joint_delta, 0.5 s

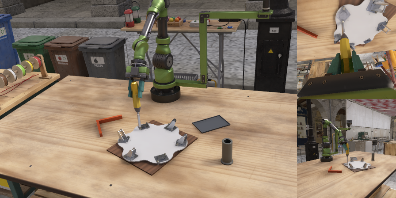R joints 14 -9 14 132 7 24 -23, 382 14 200, 58 5 -81, -9 100 0, 34. Camera 1436 589 783, -80 -39 -45, -39 92 -10

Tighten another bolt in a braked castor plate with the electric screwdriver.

R497509498506509482498466
